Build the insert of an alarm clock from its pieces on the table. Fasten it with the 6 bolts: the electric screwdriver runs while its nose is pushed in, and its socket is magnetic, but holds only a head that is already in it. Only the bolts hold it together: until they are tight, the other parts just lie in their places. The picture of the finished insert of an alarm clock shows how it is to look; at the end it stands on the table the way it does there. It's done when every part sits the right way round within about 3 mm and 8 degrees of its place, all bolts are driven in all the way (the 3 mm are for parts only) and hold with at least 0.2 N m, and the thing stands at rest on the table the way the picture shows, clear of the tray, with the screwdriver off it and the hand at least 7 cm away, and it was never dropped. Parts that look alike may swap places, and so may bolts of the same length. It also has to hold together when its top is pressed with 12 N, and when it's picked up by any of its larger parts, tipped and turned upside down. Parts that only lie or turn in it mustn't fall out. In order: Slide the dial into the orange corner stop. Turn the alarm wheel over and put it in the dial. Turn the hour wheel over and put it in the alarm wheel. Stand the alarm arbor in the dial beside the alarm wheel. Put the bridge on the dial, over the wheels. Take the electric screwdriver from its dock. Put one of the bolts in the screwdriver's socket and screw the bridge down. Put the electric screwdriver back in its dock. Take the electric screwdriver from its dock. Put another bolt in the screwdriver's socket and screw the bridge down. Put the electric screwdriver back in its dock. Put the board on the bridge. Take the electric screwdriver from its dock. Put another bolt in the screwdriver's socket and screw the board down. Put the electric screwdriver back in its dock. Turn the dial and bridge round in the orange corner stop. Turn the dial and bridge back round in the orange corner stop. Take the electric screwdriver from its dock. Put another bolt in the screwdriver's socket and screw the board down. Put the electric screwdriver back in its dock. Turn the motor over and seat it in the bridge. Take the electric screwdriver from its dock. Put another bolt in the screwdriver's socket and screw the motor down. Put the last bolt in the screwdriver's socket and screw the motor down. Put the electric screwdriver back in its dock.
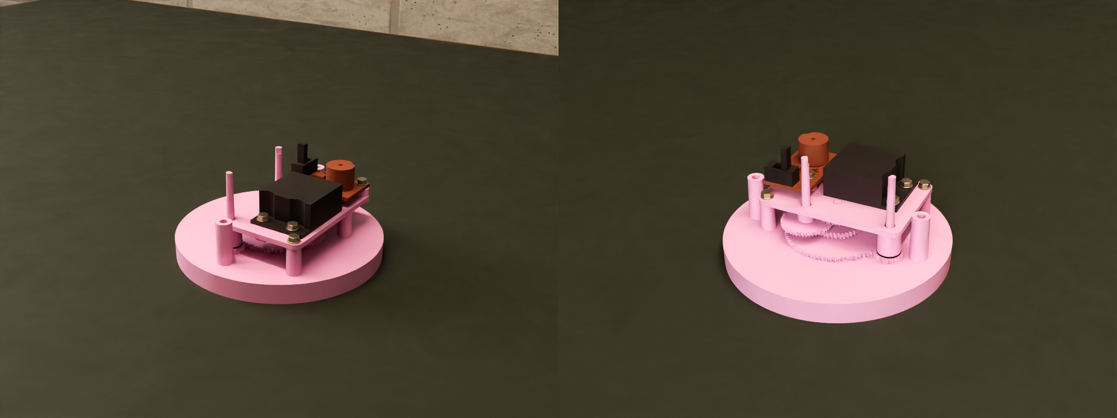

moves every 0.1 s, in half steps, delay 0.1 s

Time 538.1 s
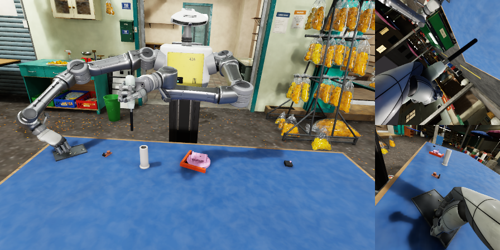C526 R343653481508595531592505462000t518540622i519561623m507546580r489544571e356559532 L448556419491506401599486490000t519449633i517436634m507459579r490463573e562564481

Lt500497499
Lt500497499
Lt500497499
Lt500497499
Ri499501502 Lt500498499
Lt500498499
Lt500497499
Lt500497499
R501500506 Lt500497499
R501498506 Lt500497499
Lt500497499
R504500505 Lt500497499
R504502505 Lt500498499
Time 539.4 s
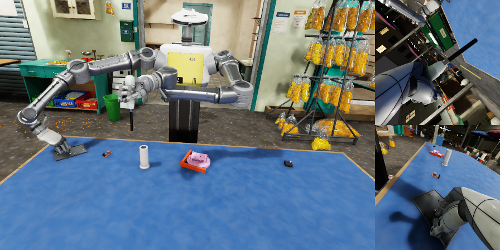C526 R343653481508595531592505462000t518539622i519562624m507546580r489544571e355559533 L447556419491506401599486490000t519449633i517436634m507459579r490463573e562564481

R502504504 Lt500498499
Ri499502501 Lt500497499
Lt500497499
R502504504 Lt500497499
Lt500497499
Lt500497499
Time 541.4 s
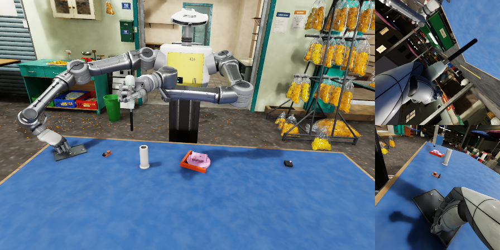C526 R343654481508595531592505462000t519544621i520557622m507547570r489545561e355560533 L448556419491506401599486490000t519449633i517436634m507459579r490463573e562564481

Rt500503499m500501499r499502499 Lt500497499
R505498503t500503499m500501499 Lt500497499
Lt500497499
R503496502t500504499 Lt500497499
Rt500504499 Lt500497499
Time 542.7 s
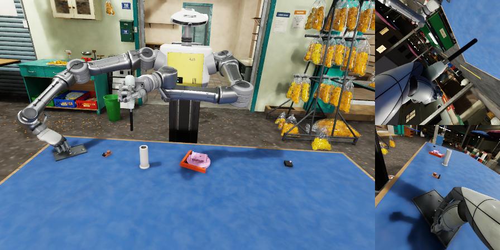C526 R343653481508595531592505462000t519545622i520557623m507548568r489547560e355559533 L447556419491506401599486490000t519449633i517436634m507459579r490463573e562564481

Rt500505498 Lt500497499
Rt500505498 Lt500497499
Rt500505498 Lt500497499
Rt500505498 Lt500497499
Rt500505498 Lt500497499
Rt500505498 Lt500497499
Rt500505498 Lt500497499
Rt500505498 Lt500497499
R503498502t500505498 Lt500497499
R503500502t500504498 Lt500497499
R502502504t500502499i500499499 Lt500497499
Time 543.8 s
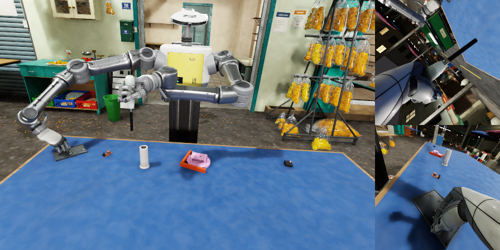C526 R343653481508595531592505462000t519545622i520557623m507548568r489547560e355559533 L447556419491506401599486490000t519449633i517436634m507459579r490463573e562564481

Rt500499500i500501500 Lt500497499
R505498506 Lt500497499
R507498507t500499500i500501500 Lt500497499
Rt500498500i500502500 Lt500497499
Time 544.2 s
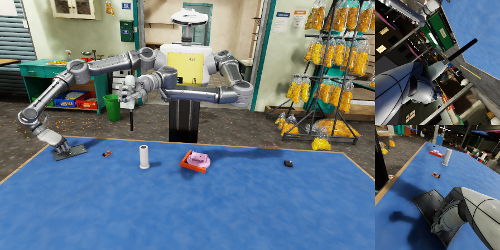C526 R343654481508595531592505462000t519544622i520557623m507548568r489547560e355559533 L447556419491506401599486490000t519449633i517436634m507459579r490463573e562564481

R502502504t499496500i499504500 Lt500497499
R502502504t500497500i500501500 Lt500497499
Rt499497501 Lt500497499
Rt499497502i499503502m500499509r501497508 Lt500497499
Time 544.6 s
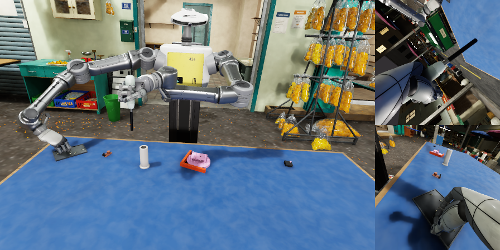C526 R344654482508595531592505462000t519543621i520559622m507548568r489547560e355559534 L448556419491506401599486490000t519449633i517436634m507459579r490463573e562564481

Rt500501502i500499502m500499512r501496511 Lt500497499
Rt500502501i500498502 Lt500497499
Rt500502501 Lt500497499
R500502503t500501500i500501500 Lt500497499
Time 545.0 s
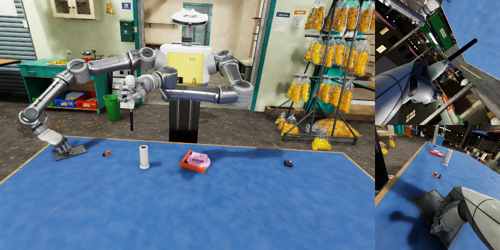C526 R344654481508595531592505462000t518543622i520558623m507547579r489543570e355559534 L448556419491506401599486490000t519449633i517436634m507459579r490463573e562564481

Rt500504499i500498499m500500499r500501499 Lt500497499
Rt501506498i501495498m500500496r500500497 Lt500497499
Rt500505498r500500497 Lt500497499
Rm500500497r500500497 Lt500497499
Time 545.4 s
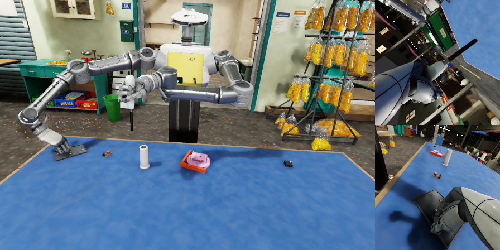C526 R343654481508595531592505462000t519545622i520557623m507547578r489544570e355559533 L447556419491506401599486490000t519449633i517436634m507459579r490463573e562564481

Rm500500497r500500497 Lt500497499
R503500502m500500497r500500497 Lt500497499
R503498502m500500497r500500497 Lt500497499
Rm500500497r500501497 Lt500497499
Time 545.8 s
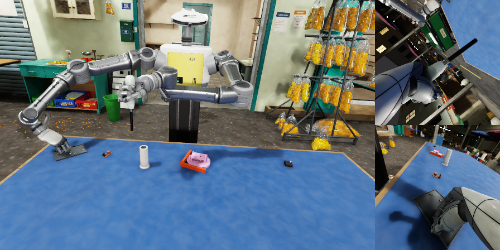C526 R343654481508595531592505462000t519544622i520556623m507548574r490543566e355559533 L447556419491506401599486490000t519449633i517436634m507459579r490463573e562564481

R503496502m500500497r500501497 Lt500497499
R503494502m500500497 Lt500497499
R503492502i500497498m500501497r500501498 Lt500497499
Lt500497499
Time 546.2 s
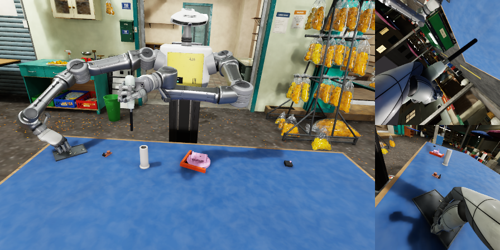C526 R344654481508595531592505462000t519544622i520556623m507548570r489544562e355559534 L447556419491506401599486490000t519449633i517436634m507459579r490463573e562564481

R503494502r499501499 Lt500497499
Rt501505498r499502499 Lt500497499
Lt500497499
Lt500497499
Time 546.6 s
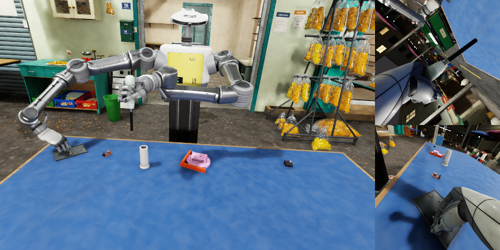C526 R344653481508595531592505462000t519544622i520556623m507549568r488547560e355558534 L447556419491506401599486490000t519449633i517436634m507459579r490463573e562564481

Lt500497499
Lt500497499
Lt500497499
Lt500497499
Lt500497499
Lt500497499
Lt500497499
Lt500497499
Lt500497499
Lt500497499
Lt500497499
R502498504t500503499i500498499 Lt500497499
R502500504t500501500i500499500 Lt500497499
Rt500499500i500501500 Lt500497499
R504498505 Lt500497499
Rt500498500i500502500 Lt500497499
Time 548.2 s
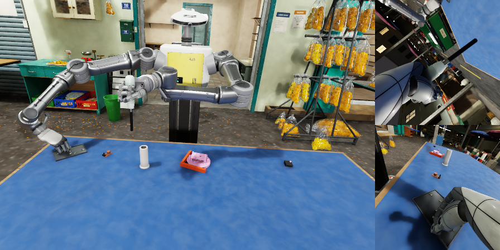C526 R344653481508595531592505462000t519544622i520557623m507549568r488547560e355559534 L447556419491506401599486490000t519449633i517436634m507459579r490463573e562564481

R504500505t499497500i499504500m500500502r500499503 Lt500497499
Rt500498500i500502501m500500504r500499505 Lt500497499
Rm500500505r500499506 Lt500497499
R502500504t500499501i500501502m500499510r501497509 Lt500497499
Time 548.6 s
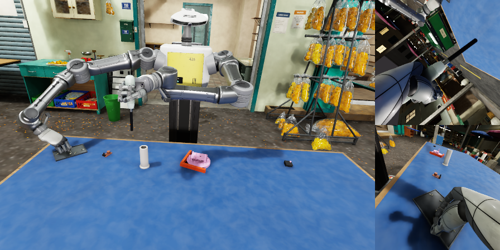C526 R344654482508595531592505462000t518542622i519559622m507548570r489546563e354559534 L447556419491506401599486490000t519449633i517436634m507459579r490463573e562564481

Rt501503501i500498501 Lt500497499
Ri500497501 Lt500497499
Rt501504501i500497501 Lt500497499
Rt500502499i500498499r500500499 Lt500497499
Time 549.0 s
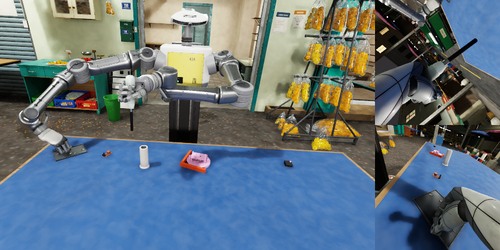C526 R344654482508595531592505462000t518543622i520557623m507547579r489543571e355559534 L448556419491506401599486490000t519449633i517436634m507459579r490463573e562564481

Rt500505498i500496498m500500497r500500497 Lt500497499
Ri501495497 Lt500497499
R504502505i501496498m500500496r500500497 Lt500497499
Rt500505499m500500497r500500497 Lt500497499
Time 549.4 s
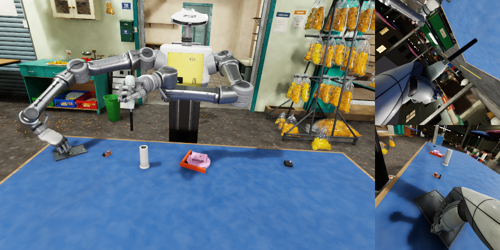C526 R344654482508595531592505462000t519544622i520556623m507547577r490543569e355559534 L447556419491506401599486490000t519449633i517436634m507459579r490463573e562564481

R505500503t500505499i500496499m500500497r500500497 Lt500497499
Rt500505499m500500497r500500497 Lt500497499
R505498503m500500497r500501498 Lt500497499
R504498505m500500497r500501498 Lt500497499
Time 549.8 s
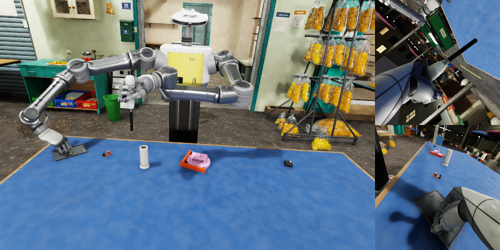C526 R344654482508595531592505462000t519544622i520556623m507548574r490543566e354559534 L447556419491506401599486490000t519449633i517436634m507459579r490463573e562564481

R502496504 Lt500497499
Rt500505498r500501499 Lt500497499
Rt500505498i501496498 Lt500497499
R503494502t500506497i501495497r500501499 Lt500497499
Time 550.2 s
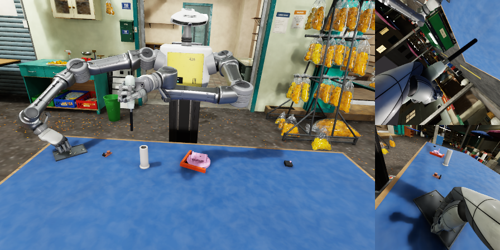C526 R344653482508595531592505462000t519544623i520556624m507548571r490544564e354558535 L447556419491506401599486490000t519449633i517436634m507459579r490463573e562564481

Rt500506497m500501498r499501498 Lt500497499
Rt500506497 Lt500497499
Rt500506498m500501498r500501498 Lt500497499
Rt500506498 Lt500497499
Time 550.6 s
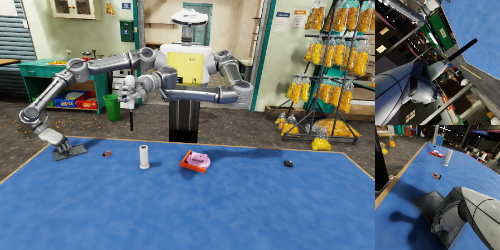C526 R344653482508595531592505462000t519544622i520556623m507548569r489546562e354558535 L447556419491506401599486490000t519449633i517436634m507459579r490463573e562564481

Rt500506498 Lt500497499
Rt500506497m500500499 Lt500497499
Rt500505497 Lt500497499
Rt500505497 Lt500497499
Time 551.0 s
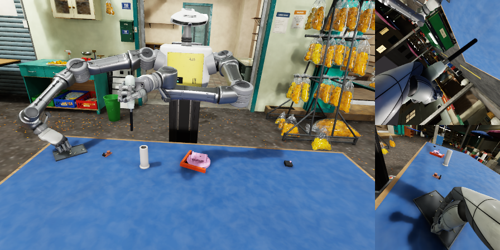C526 R344653482508595531592505462000t519545623i520556623m507549568r489546561e354558535 L447556419491506401599486490000t519449633i517436634m507459579r490463573e562564481

Rt500506498 Lt500497499
Rt500506498i501496498 Lt500497499
Rt500506498 Lt500497499
Rt500506498 Lt500497499
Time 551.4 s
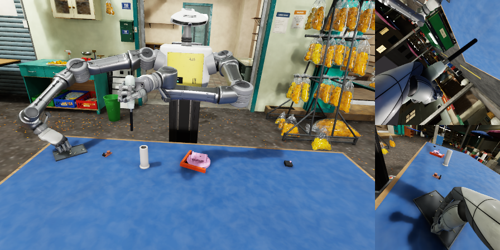C526 R344653482508595531592505462000t519545623i520556623m507549568r489546561e354558535 L447556419491506401599486490000t519449633i517436634m507459579r490463573e562564481

Rt500505497 Lt500497499
Rt500505497 Lt500497499
Rt500505497 Lt500497499
Rt500506498 Lt500497499
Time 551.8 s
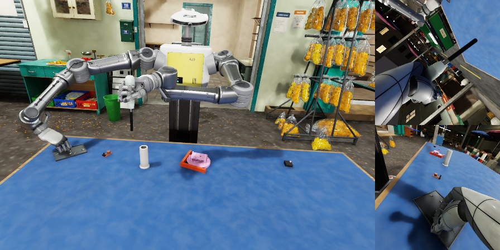C526 R344653482508595531592505462000t519544622i520556623m507549568r489546561e354558535 L447556419491506401599486490000t519449633i517436634m507459579r490463573e562564481

Rt500506498 Lt500497499
Rt500506498 Lt500497499
Rt500505498 Lt500497499
Rt500505498 Lt500497499
Rt500505497 Lt500497499
Rt500505497 Lt500497499
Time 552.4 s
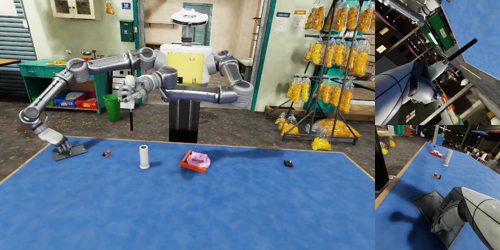C526 R344653482508595531592505462000t519545623i520556623m507549568r489546561e354558535 L447556419491506401599486490000t519449633i517436634m507459579r490463573e562564481

Rt500505498 Lt500497499
Rt500506498 Lt500497499
Rt500506498 Lt500497499
Rt500506498 Lt500497499
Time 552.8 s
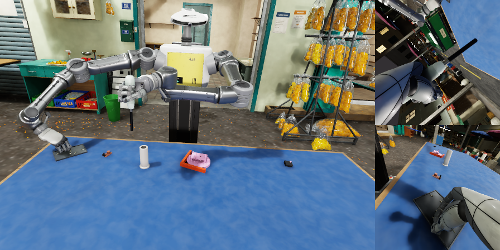C526 R344653482508595531592505462000t519545622i520556623m507549568r489546561e354558535 L447556419491506401599486490000t519449633i517436634m507459579r490463573e562564481

Rt500505498 Lt500497499
Rt500505497 Lt500497499
Rt500505497 Lt500497499
Rt500505497 Lt500497499
Rt500506498 Lt500497499
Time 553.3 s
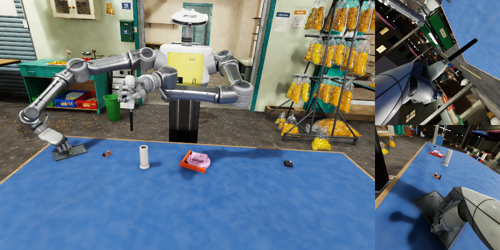C526 R344653482508595531592505462000t519544622i520556623m507549568r489546561e354558535 L447556419491506401599486490000t519449633i517436634m507459579r490463573e562564481

Rt500506498 Lt500497499
Rt500506498 Lt500497499
Rt500506498 Lt500497499
Rt500505498 Lt500497499
Rt500505497 Lt500497499
Rt500505497 Lt500497499
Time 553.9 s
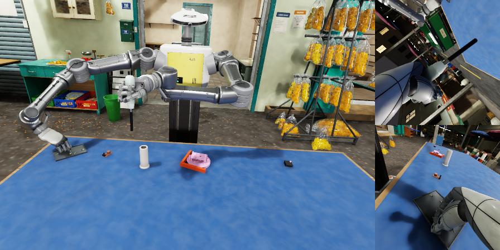C526 R344653482508595531592505462000t519545623i520556624m507549568r489546561e354558535 L447556419491506401599486490000t519449633i517436634m507459579r490463573e562564481

Rt500505497 Lt500497499
Rt500506498 Lt500497499
Rt500506498 Lt500497499
Rt500506498 Lt500497499
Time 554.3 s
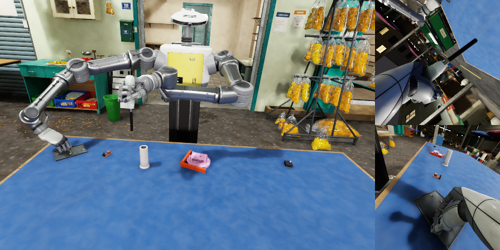C526 R344653482508595531592505462000t519544622i520556623m507549568r489546561e354558535 L447556419491506401599486490000t519449633i517436634m507459579r490463573e562564481

Rt500506497 Lt500497499
Rt500505497 Lt500497499
Rt500505497 Lt500497499
Rt500506498 Lt500497499
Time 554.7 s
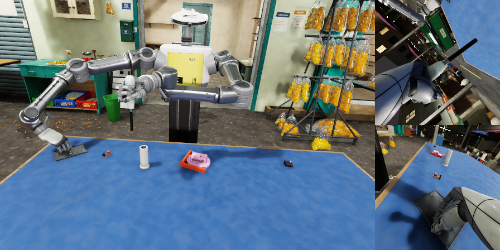C526 R344653482508595531592505462000t519545622i520556623m507549568r489546561e354558535 L447556419491506401599486490000t519449633i517436634m507459579r490463573e562564481

Rt500506498 Lt500497499
Rt500506497 Lt500497499
Rt500506497 Lt500497499
Rt500506497 Lt500497499
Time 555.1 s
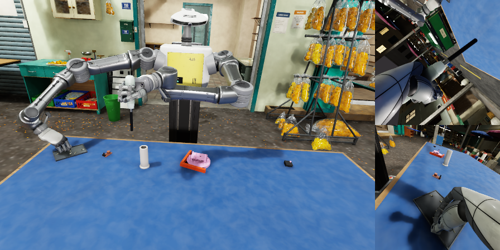C526 R344653482508595531592505462000t519545623i520556623m507549568r489546561e354558535 L447556419491506401599486490000t519449633i517436634m507459579r490463573e562564481

Rt500506497 Lt500497499
Rt500506497 Lt500497499
R502494501t500508496i501493496 Lt500497499
R501490498t500509496 Lt500497499
R507484493t500509496 Lt500497499
R519480487502504497500t500509496 Lt500497499
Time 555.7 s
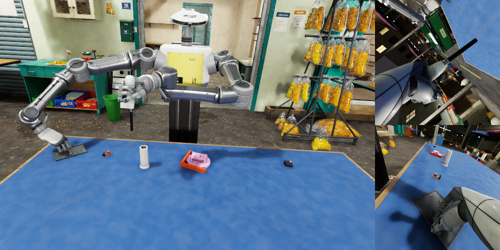C526 R344652482508595531592505462000t519545622i520556623m507549568r489546561e354558535 L447556419491506401599486490000t519449633i517436634m507459579r490463573e562564481

R540480477503508492500t500509496 Lt500497499
R562484470504512491500t500509496 Lt500497499
R577484463506514487500t500509496 Lt500497499
R584482461508516486500t500509496e510518490 Lt500497499
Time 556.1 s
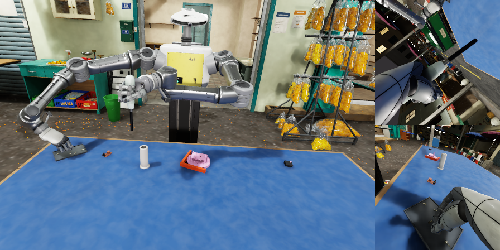C526 R352649477513594533590502457000t519545622i520556623m507549568r489546561e354557534 L447556419491506401599486490000t519449633i517436634m507459579r490463573e562564481

R588482461508518486500t500509496 Lt500497499
R588484464507518483500t500509496 Lt500497499
R589488467508518481500t500509496e511528491 Lt500497499
R590494473510518482500t500509496e510542497 Lt500497499
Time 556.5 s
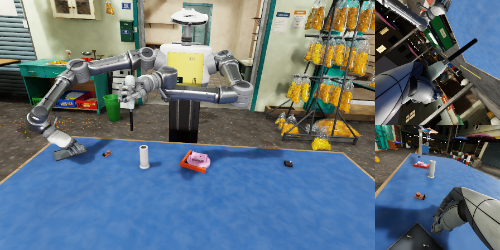C526 R371646468528589536584495446000t519545622i520556623m507549568r489546561e356559532 L447556419491506401599486490000t519449633i517436634m507459579r490463573e562564481

R590498473511518481500t500509496 Lt500497499
R591498468509518480500t500509496e520548489 Lt500497499
R595498469510520478500t500509496 Lt500497499
R597498470513520478500t500509496e523556492 Lt500497499
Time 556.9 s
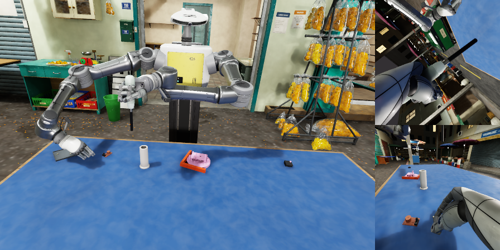C526 R390645461545581538575489435000t519545622i520556623m507549568r489546561e358566532 L447556419491506401599486490000t519449633i517436634m507459579r490463573e562564481

R594496470514520476500t500509496e526566494 Lt500497499
R588496471516520474500t500509496e530566492 Lt500497499
R583494472516520474500t500509496e533562491 Lt500497499
R579490475517518473500t500509496 Lt500497499
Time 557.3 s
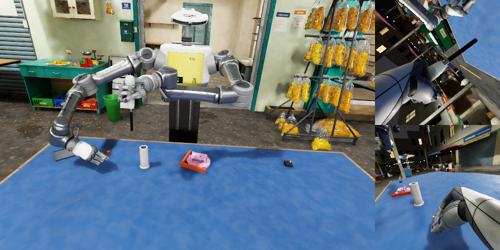C526 R411645454563567539563485424000t519545622i520556623m507549568r489546561e362578531 L447556419491506401599486490000t519449633i517436634m507459579r490463573e562564481

R574486478518518474500t500509496e532554496 Lt500497499
R569482478518518474500t500509496 Lt500497499
R564476481517516473500t500509496e530550502 Lt500497499
R558468480517516473500t500509496e530546502 Lt500497499
